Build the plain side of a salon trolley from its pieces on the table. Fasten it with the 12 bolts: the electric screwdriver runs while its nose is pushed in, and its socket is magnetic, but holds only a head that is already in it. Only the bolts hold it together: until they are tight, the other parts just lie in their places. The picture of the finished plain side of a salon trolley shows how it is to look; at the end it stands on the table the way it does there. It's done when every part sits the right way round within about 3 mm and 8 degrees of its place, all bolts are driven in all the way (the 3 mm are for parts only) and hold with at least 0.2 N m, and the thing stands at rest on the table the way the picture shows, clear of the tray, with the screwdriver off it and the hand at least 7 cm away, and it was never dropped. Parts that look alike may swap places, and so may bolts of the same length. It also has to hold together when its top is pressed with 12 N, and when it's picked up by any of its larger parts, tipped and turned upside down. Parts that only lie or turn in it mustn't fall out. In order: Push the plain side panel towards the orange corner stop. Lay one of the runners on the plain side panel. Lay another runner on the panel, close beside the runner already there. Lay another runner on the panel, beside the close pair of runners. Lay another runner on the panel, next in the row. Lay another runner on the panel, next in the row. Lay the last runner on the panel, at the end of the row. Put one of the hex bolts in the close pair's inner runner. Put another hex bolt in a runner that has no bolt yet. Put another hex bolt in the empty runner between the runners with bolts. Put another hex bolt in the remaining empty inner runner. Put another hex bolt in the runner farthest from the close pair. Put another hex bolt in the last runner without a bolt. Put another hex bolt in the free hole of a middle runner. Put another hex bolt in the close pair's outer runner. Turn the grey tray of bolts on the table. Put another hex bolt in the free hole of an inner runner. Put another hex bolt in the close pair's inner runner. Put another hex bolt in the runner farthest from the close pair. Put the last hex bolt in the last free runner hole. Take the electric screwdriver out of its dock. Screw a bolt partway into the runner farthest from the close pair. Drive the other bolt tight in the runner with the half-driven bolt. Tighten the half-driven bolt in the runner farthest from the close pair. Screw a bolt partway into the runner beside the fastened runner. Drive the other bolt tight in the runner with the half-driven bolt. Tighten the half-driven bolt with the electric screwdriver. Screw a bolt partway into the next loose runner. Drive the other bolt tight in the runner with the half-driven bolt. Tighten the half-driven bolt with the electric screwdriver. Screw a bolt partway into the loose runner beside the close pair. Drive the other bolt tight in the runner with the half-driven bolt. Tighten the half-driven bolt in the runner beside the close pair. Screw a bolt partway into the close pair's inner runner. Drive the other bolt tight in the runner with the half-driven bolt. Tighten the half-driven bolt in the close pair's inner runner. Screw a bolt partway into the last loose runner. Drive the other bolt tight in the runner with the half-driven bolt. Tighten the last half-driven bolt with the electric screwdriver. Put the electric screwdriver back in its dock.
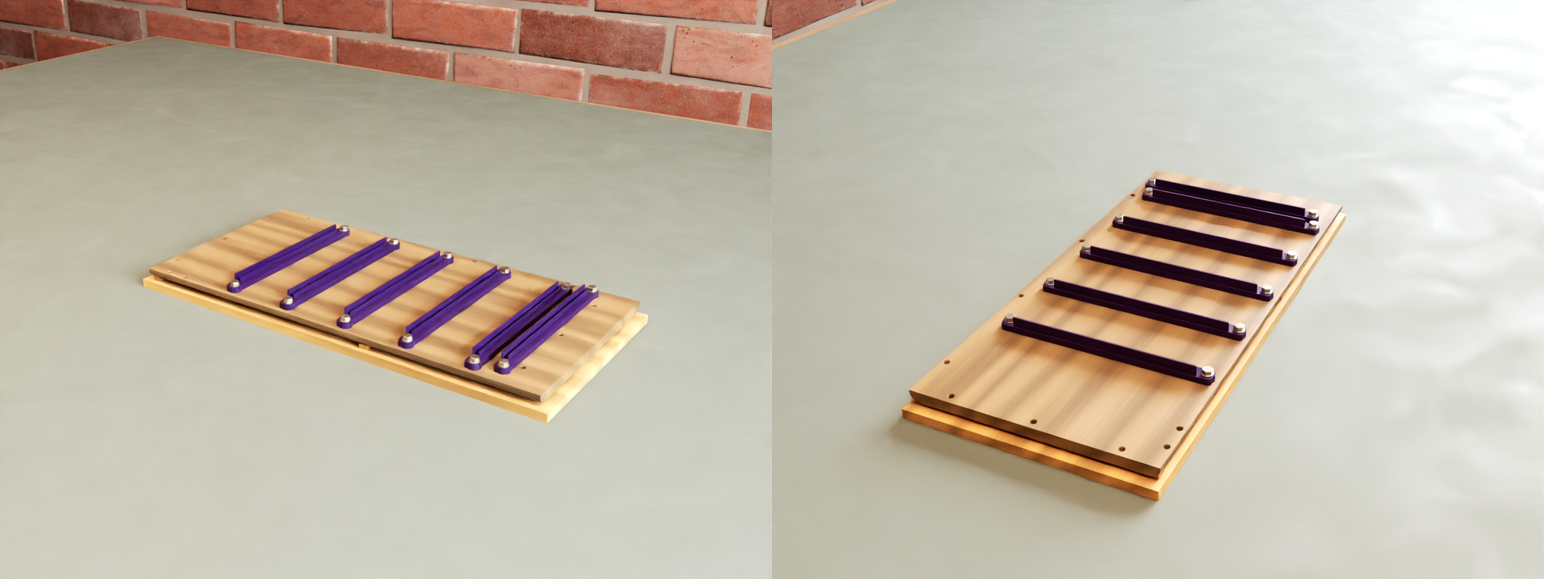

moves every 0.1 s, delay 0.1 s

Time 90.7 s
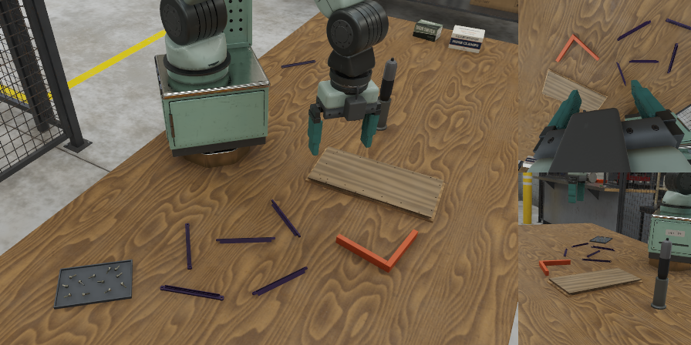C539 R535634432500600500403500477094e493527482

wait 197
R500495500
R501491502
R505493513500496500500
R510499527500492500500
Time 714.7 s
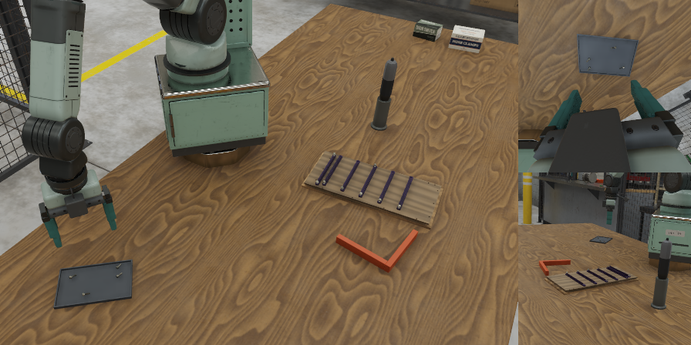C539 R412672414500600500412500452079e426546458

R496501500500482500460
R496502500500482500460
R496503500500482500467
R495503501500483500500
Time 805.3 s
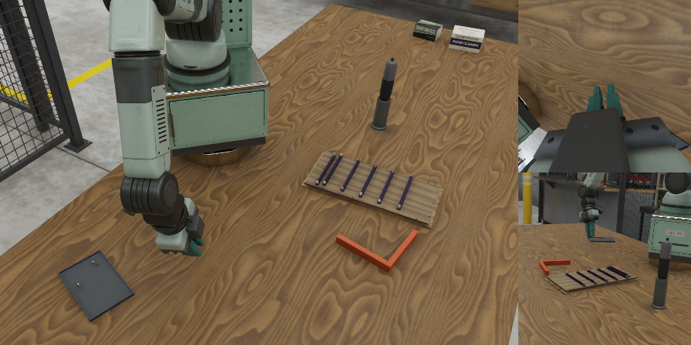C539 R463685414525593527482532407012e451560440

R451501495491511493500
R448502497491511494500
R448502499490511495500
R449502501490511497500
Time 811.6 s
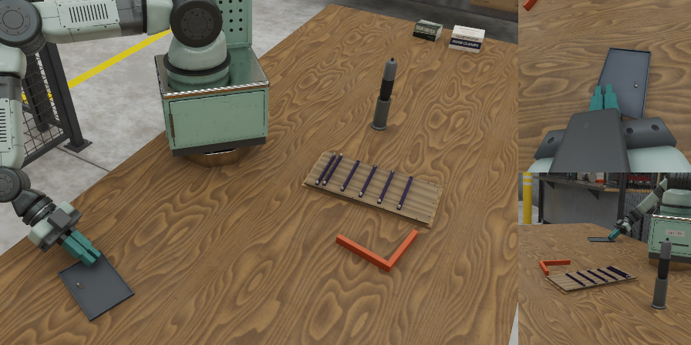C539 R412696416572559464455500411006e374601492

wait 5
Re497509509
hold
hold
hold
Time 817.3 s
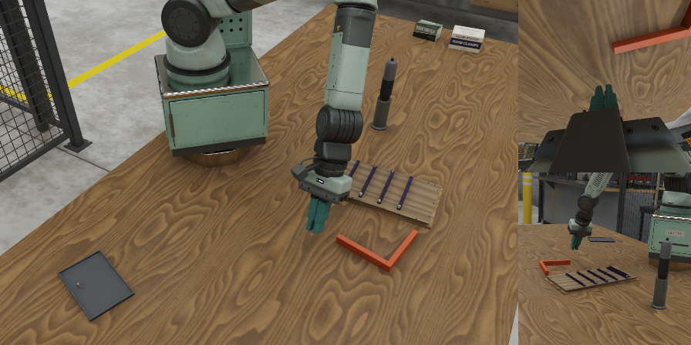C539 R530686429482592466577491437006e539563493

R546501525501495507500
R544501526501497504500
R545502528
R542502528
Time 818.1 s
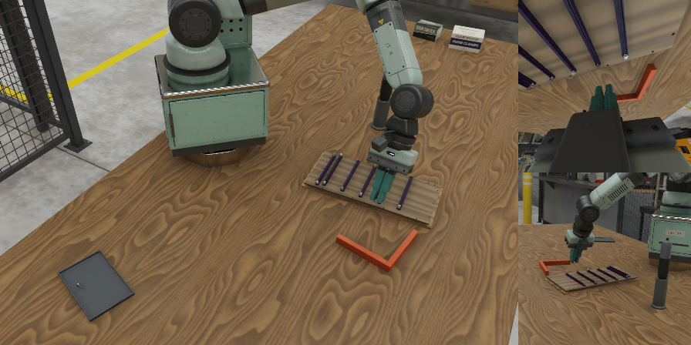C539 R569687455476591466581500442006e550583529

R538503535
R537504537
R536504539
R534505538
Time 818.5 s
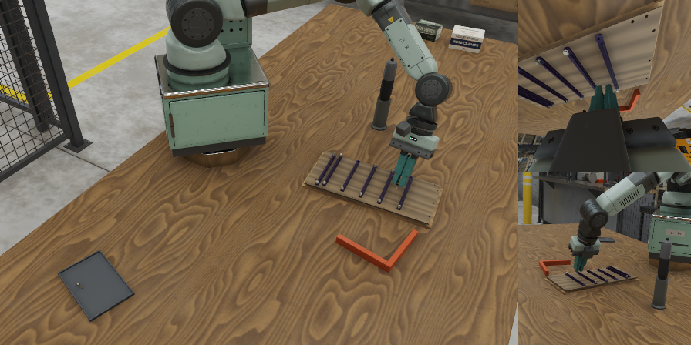C539 R584688468475591466581500442006e550588535

R531505537
R525505532
R517506524
R511506515
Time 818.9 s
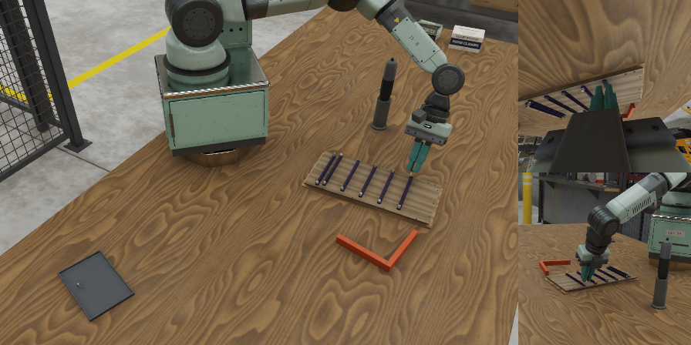C539 R596690483476591465581500442006e550594539

R505504506
hold
hold
hold
Re504465447
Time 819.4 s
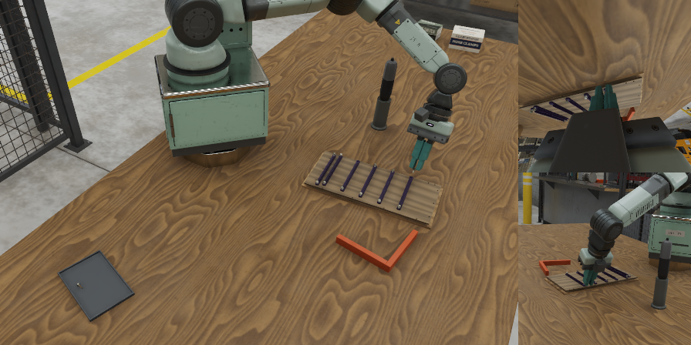C539 R598691486476591466581500442006e551597540

hold
hold
R504497502500499499500
hold
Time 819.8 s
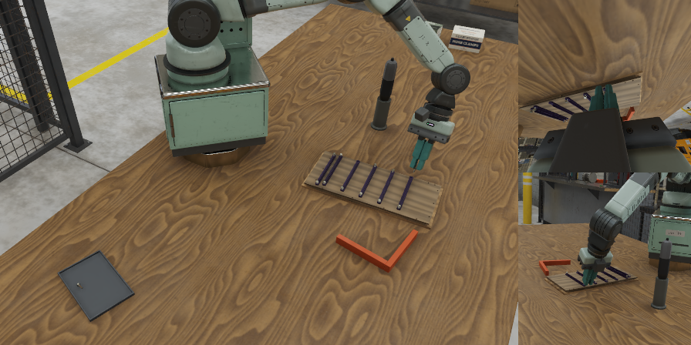C539 R598691486476591466581500442006e551588527

hold
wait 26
R499501498
R498502496
R497503495
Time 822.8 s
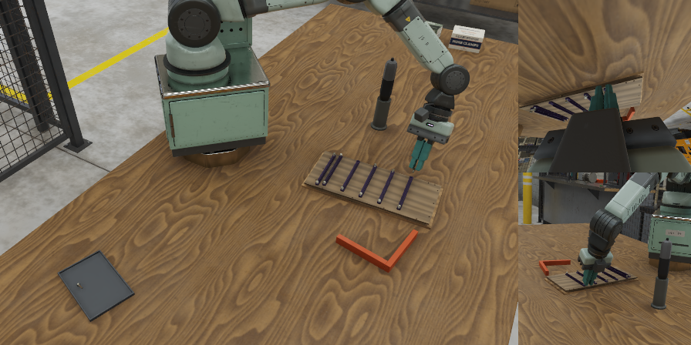C539 R598691485476591466581500442006e551588527

R497504495
R497504497
hold
hold
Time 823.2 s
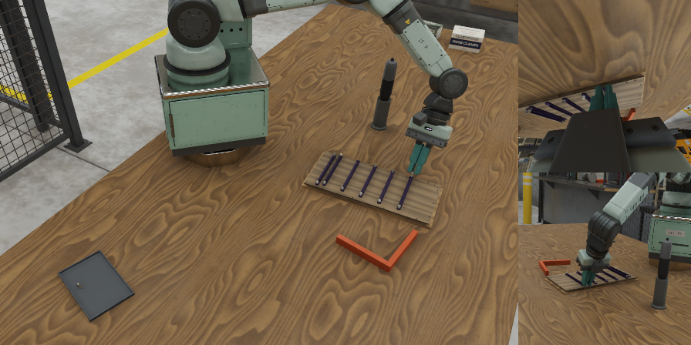C539 R596693483475591466581500442006e551588526

hold
hold
Re500498492
hold
hold
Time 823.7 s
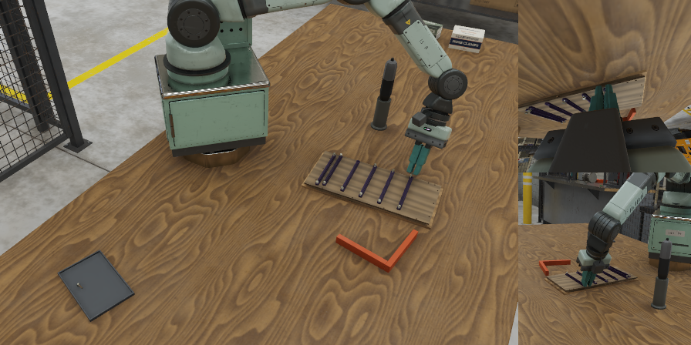C539 R596693483475591466581500442006e551587524

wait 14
R500501500
R500502500
R500503500
R500503500
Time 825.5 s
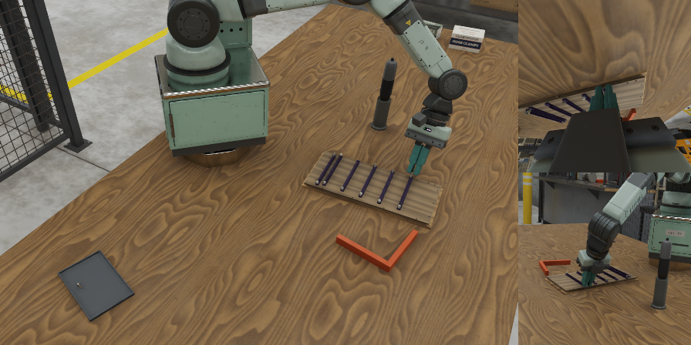C539 R596693483475591466581500442006e552588524

hold
hold
hold
hold
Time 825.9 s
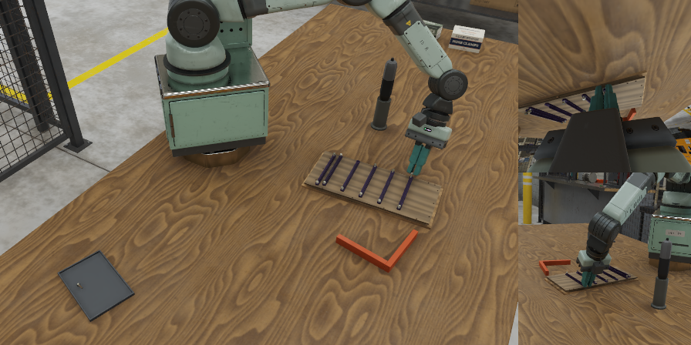C539 R596693483475590465581500442006e552588524

R500502500
hold
R500501500
hold
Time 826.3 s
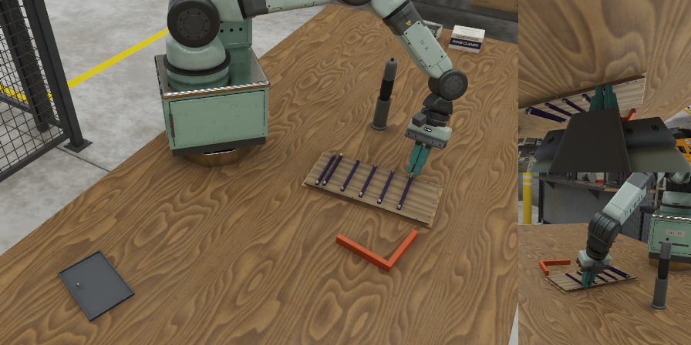C539 R596693483475590465581500442006e552588524

hold
hold
hold
hold
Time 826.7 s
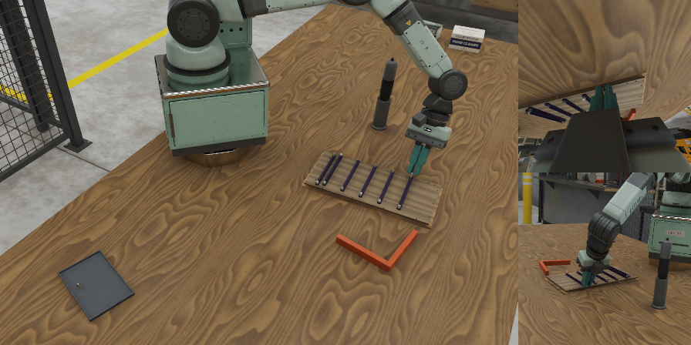C539 R596693483475591465581500442006e552588524

hold
hold
Re500495479
hold
hold
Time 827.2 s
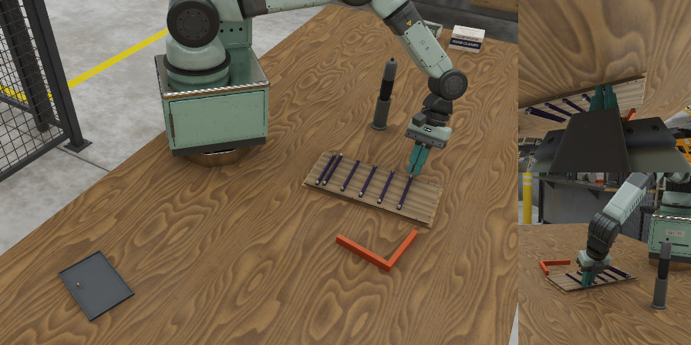C539 R596693483475590465581500442006e551587521

hold
R499499499
R500498500
R501499500
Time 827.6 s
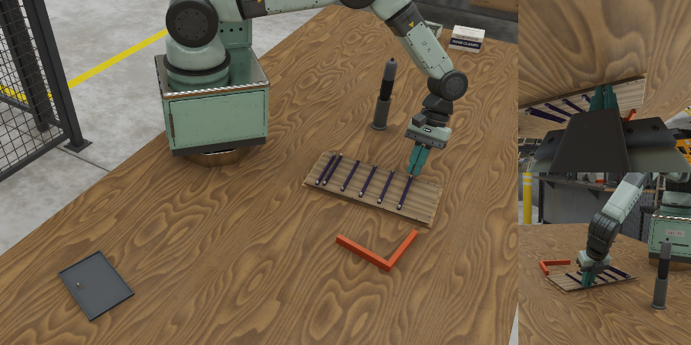C539 R596693483476591466581500442006e551586519

hold
hold
hold
hold
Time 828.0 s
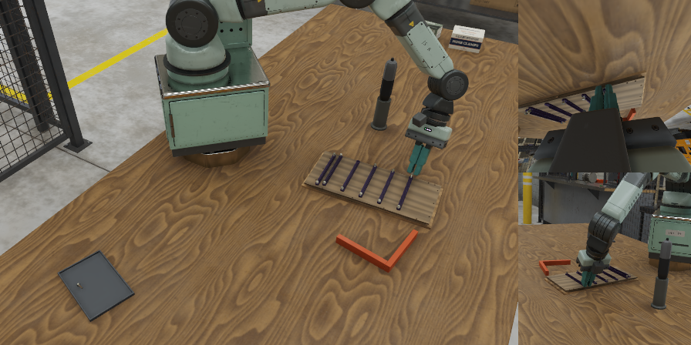C539 R597693483475591466581500442006e551586519

hold
Re500500495
hold
hold
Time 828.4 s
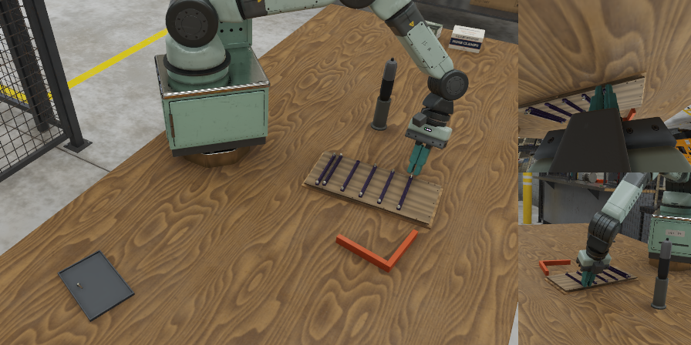C539 R596693483475591465581500442006e551586517

hold
hold
hold
hold
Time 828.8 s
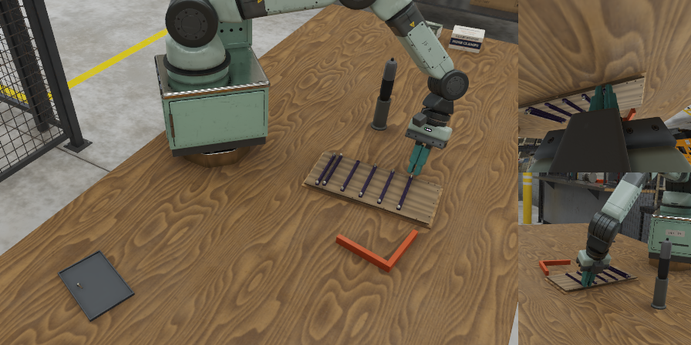C539 R597693483475591465581500442006e551586517

hold
hold
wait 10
R500501500
R500502500
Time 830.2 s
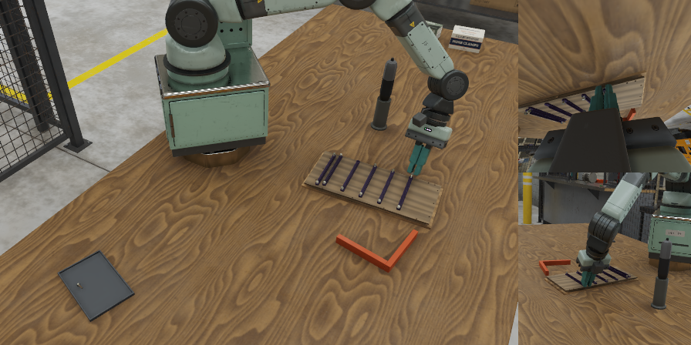C539 R597693483475591465581500442006e551586517

R500503500
hold
R500503500
hold
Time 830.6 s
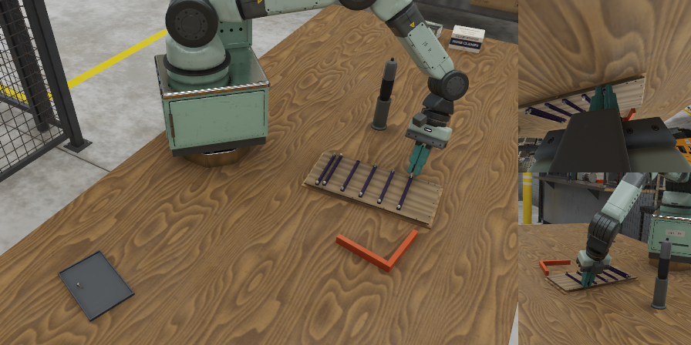C539 R597693483475590465581500442006e551586518

hold
R500502500
R500501500
hold
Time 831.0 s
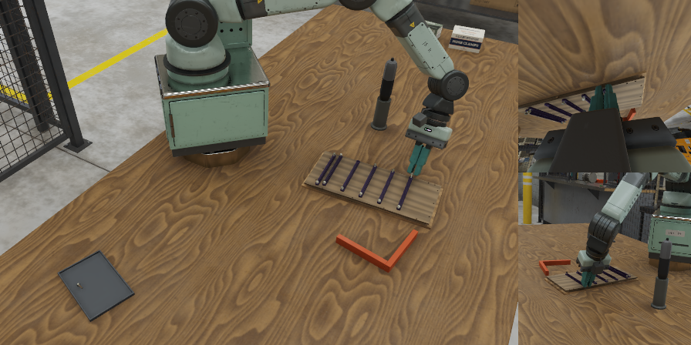C539 R597693483475590465581500442006e551586518

hold
hold
hold
hold
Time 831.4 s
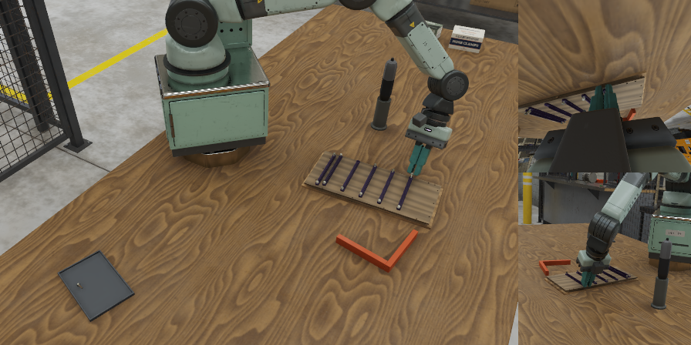C539 R597693483475591465581500442006e551586518

hold
hold
hold
Re499499486
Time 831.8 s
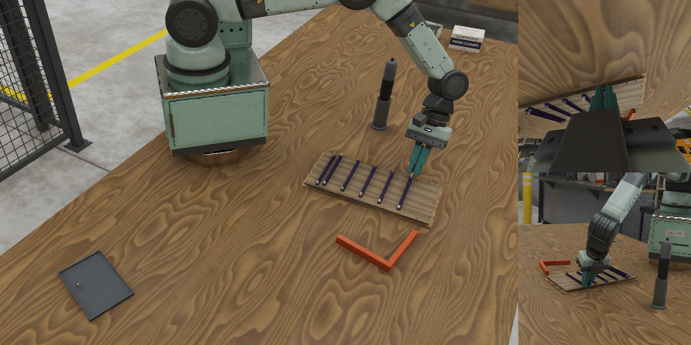C539 R597693483475591465581500442006e551586518

hold
hold
hold
R500498500
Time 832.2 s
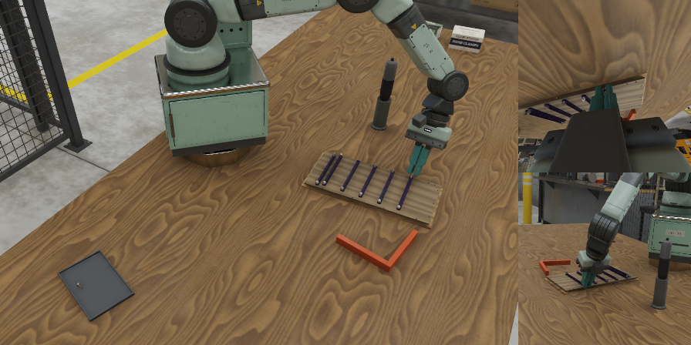C539 R597694483475591466581500442006e551586514

hold
R500499499
hold
hold
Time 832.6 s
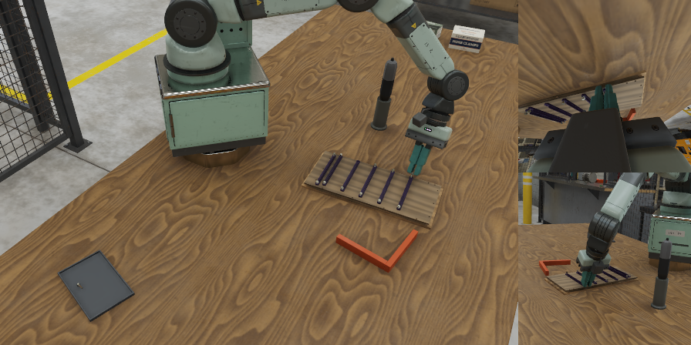C539 R597693483476591465581500442006e551586514

hold
hold
hold
Re500500496
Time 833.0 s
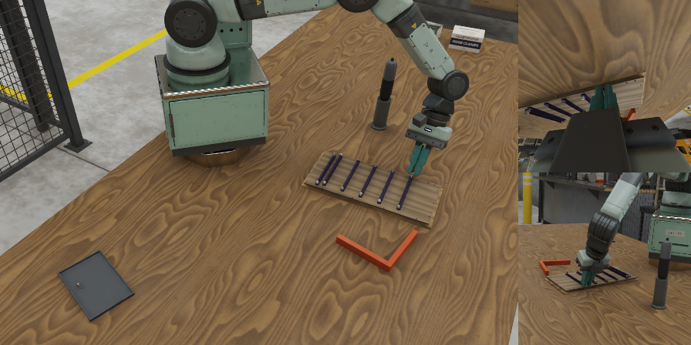C539 R597693483475591465581500442006e551586514

hold
hold
hold
hold
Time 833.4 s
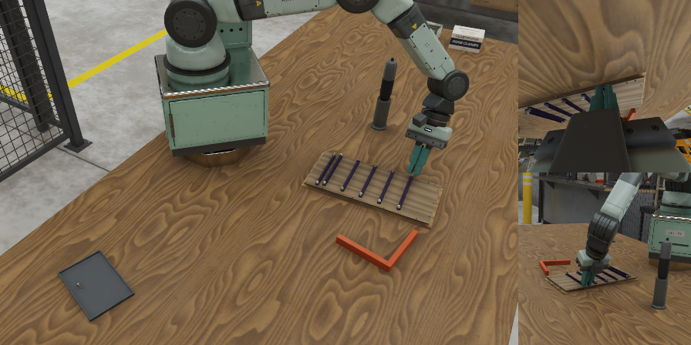C539 R597693483475591465581500442006e551585513

hold
hold
hold
hold
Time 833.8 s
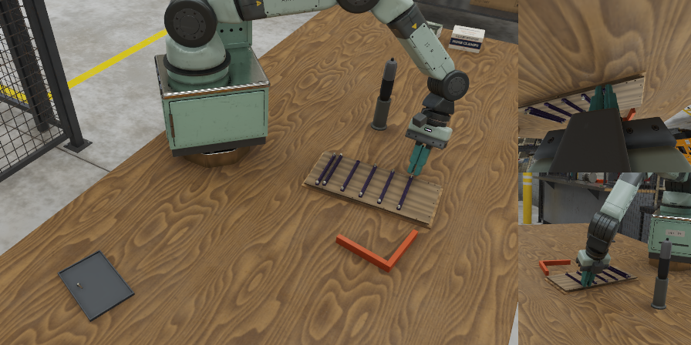C539 R597693483475591465581500442006e551585513

hold
hold
hold
hold
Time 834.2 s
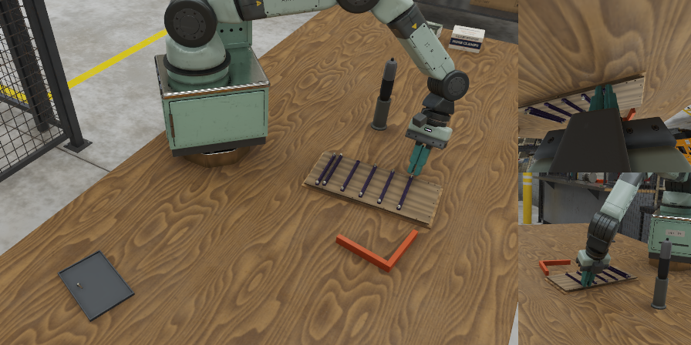C539 R597693483475591465581500442006e551585513

hold
hold
hold
hold
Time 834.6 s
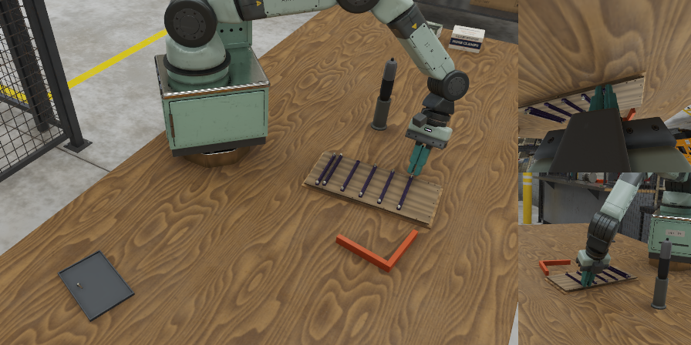C539 R597693483475591465581500442006e551585513

hold
hold
hold
hold
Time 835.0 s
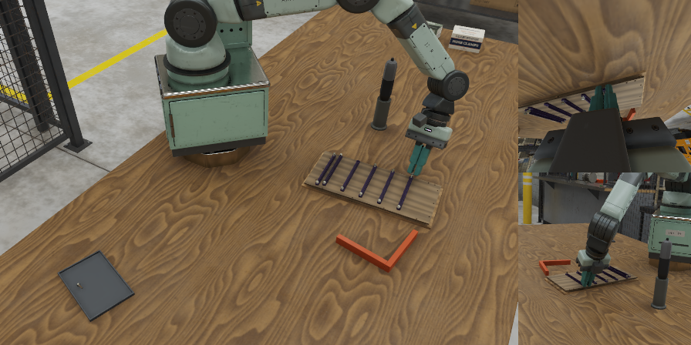C539 R597693483475591465581500442006e551585513

R500501500
R500502500
R500503500
R500504500
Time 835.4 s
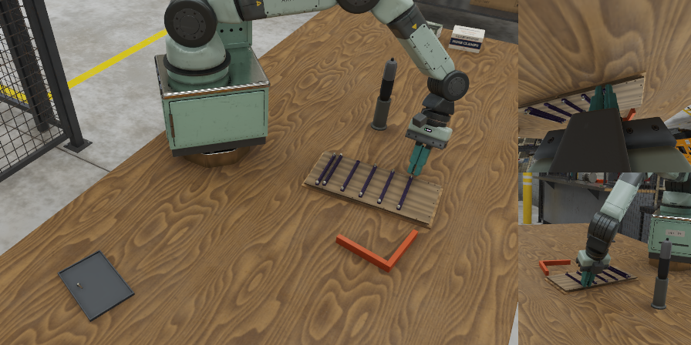C539 R597693483475591465581500442006e551586513

R500503500
hold
hold
R500502500
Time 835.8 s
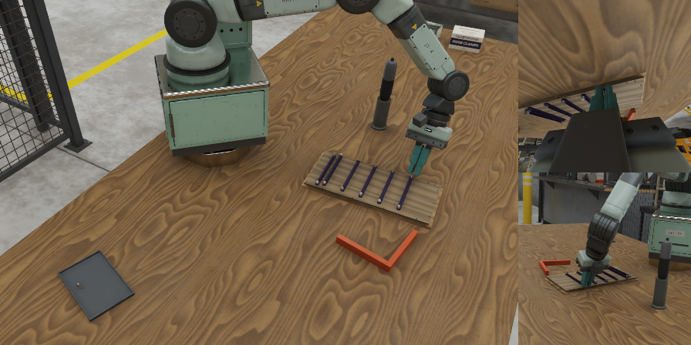C539 R597693483475590465581500442006e551586513

hold
R500501500
hold
hold
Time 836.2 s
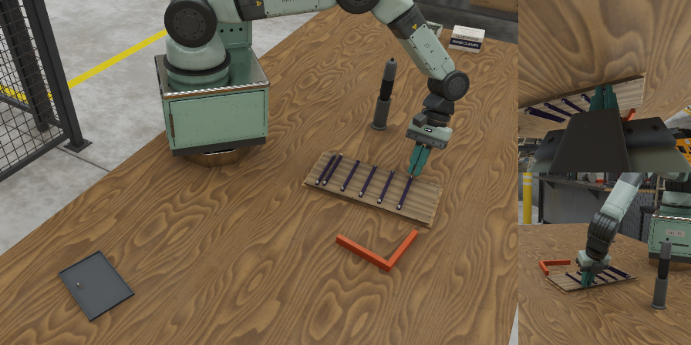C539 R597693483475590465581500442006e551586513

hold
hold
hold
hold
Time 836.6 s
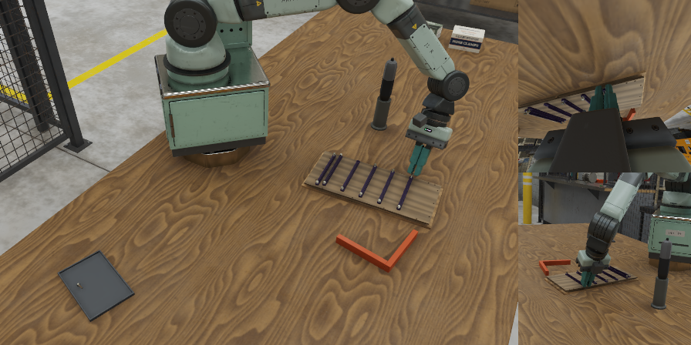C539 R597693483475591465581500442006e551586513

hold
Re499500490
hold
hold
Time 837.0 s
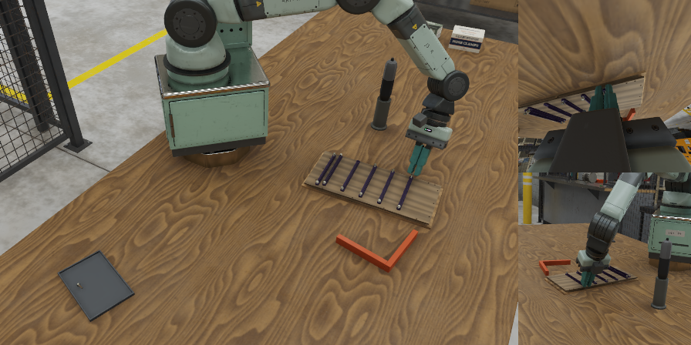C539 R597693483475590465581500442006e551586511

hold
R500500500
hold
R500499501
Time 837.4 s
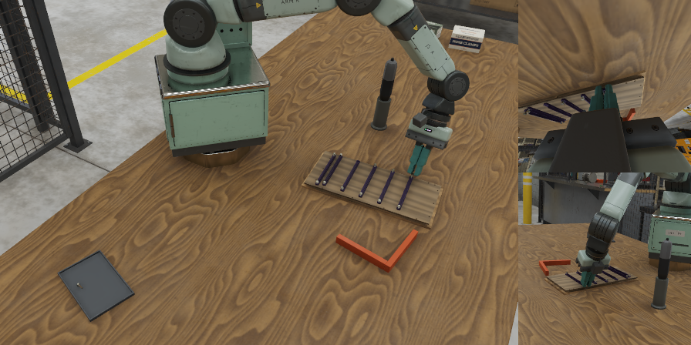C539 R597693483475590465581500442006e551586510

hold
R500500501
R499500501
hold
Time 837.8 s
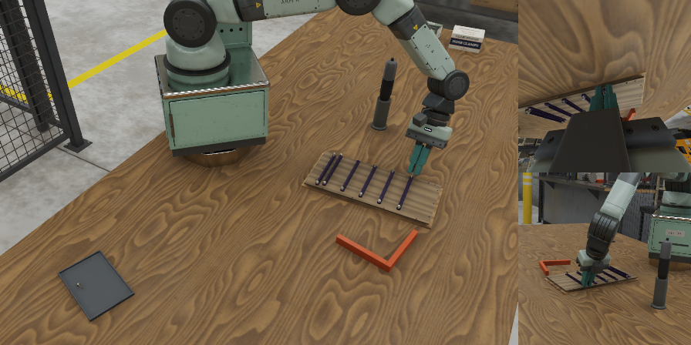C539 R597693483475591465581500442006e551585511

hold
hold
hold
hold
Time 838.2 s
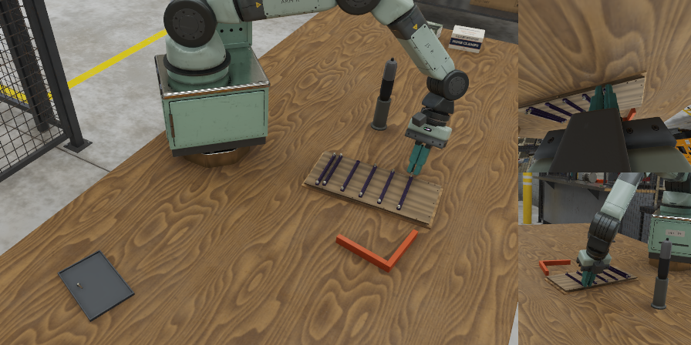C539 R596693483475591465581500442006e551585511

hold
hold
hold
hold
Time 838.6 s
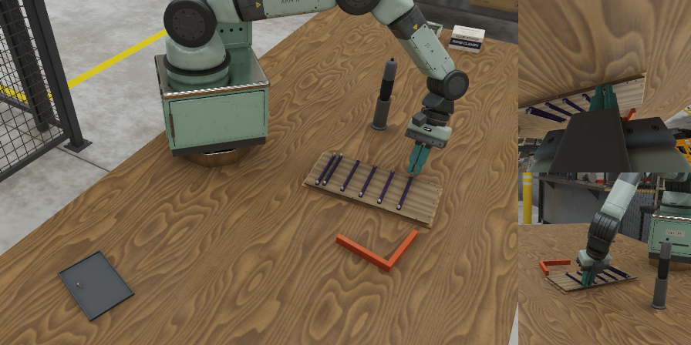C539 R596693483475591465581500442006e551585511

hold
hold
hold
hold
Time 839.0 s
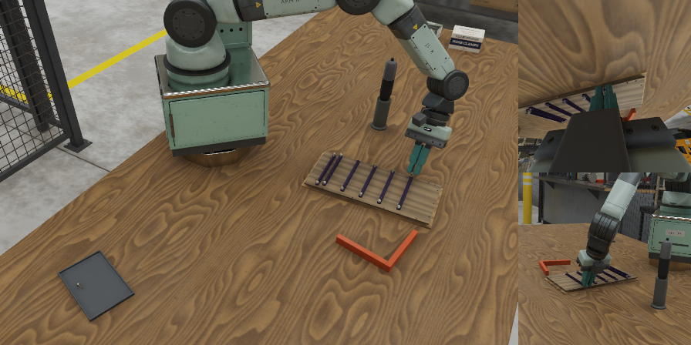C539 R596693483475591465581500442006e551585511

hold
hold
hold
hold
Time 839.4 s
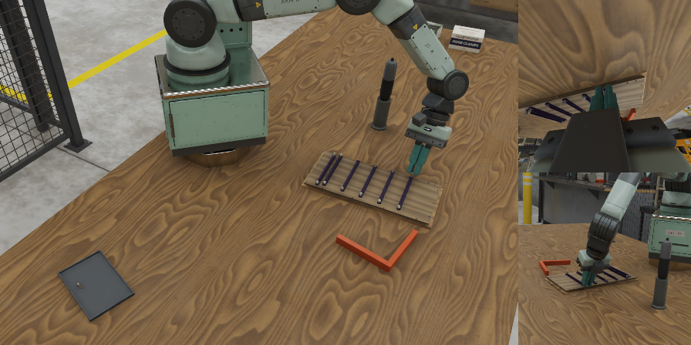C539 R596693483475591465581500442006e551585511

hold
hold
hold
hold
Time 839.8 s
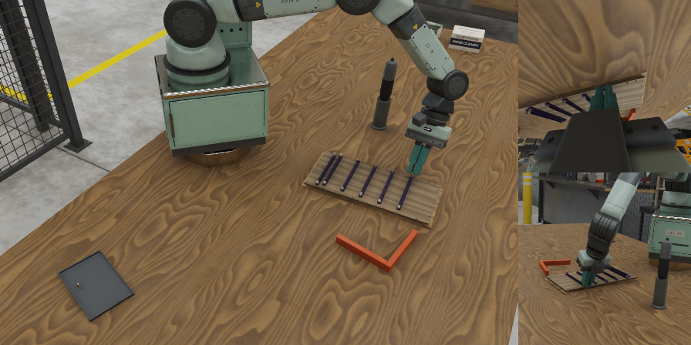C539 R596693483475591465581500442006e551585511

R500501500
hold
R500502500
R500502500
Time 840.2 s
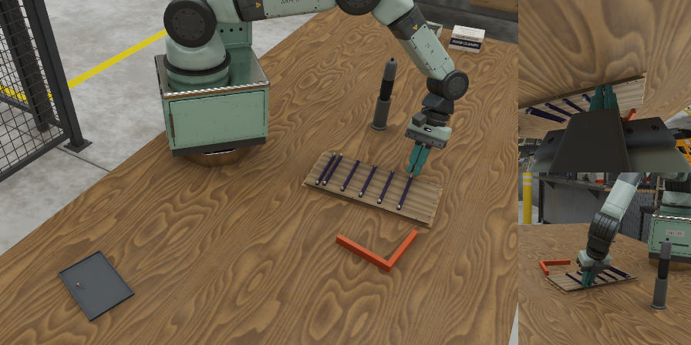C539 R596693483475591465581500442006e551585511

R500503500
R500502500
R500502500
R500502500
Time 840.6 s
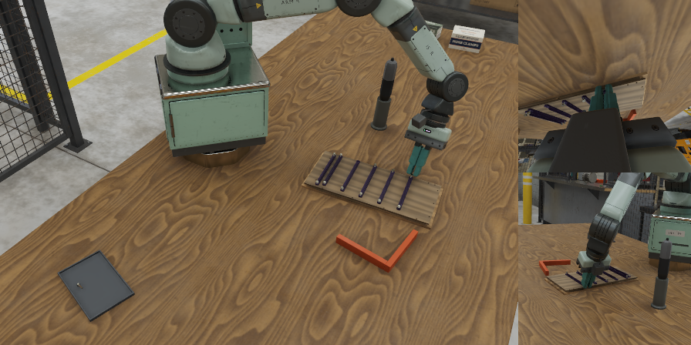C539 R596694483475591465581500442006e551586511

R500502500
R500502500
hold
R500502500
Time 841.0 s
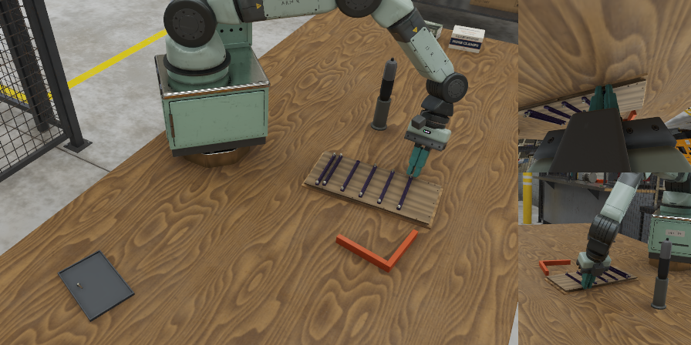C539 R597695483476591465581500442006e551587511

hold
hold
R500501500
hold
